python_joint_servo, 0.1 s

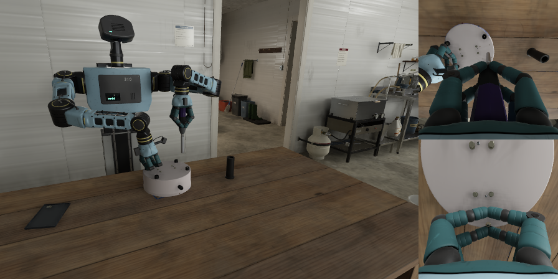R joints 70 8 -85 75 -103 78 -125, 467 64 869, -4 18 -98, 98 19 -1, 0, tips 19 -6 107, 19 4 107, -19 5 108, -19 -5 108. L joints 80 54 -67 113 -90 106 149, 436 212 1050, 1 0 -100, -2 100 0, 3, tips 19 9 128, 19 -10 129, -19 -8 128, -19 9 129. Torso joints 719. Base. Camera 1443 -146 1320, -86 42 -30, 43 90 2
right.servo_j([1.224, 0.134, -1.491, 1.305, -1.803, 1.361, -2.177])
right.gripper.move(0.000)
right.move_thumb(0.019, -0.006, 0.107)
right.move_index(0.019, 0.004, 0.107)
right.move_middle(-0.019, 0.005, 0.108)
right.move_ring(-0.019, -0.005, 0.108)
left.servo_j([1.403, 0.942, -1.171, 1.974, -1.570, 1.852, 2.597])
left.gripper.move(0.003)
left.move_thumb(0.019, 0.009, 0.128)
left.move_index(0.019, -0.010, 0.129)
left.move_middle(-0.019, -0.008, 0.128)
left.move_ring(-0.019, 0.009, 0.129)
torso.move(0.719)
base.move(0.000, 0.000, 0.000)

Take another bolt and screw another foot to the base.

right.servo_j([1.209, 0.121, -1.502, 1.284, -1.816, 1.337, -2.189])
right.move_thumb(0.019, 0.001, 0.102)
right.move_index(0.019, -0.007, 0.099)
right.move_middle(-0.019, -0.006, 0.099)
right.move_ring(-0.019, 0.005, 0.099)
left.servo_j([1.405, 0.941, -1.170, 1.974, -1.569, 1.853, 2.598])
left.gripper.move(0.000)
left.move_thumb(0.018, -0.003, 0.122)
left.move_index(0.019, 0.012, 0.117)
left.move_middle(-0.019, 0.012, 0.117)
left.move_ring(-0.019, -0.013, 0.117)
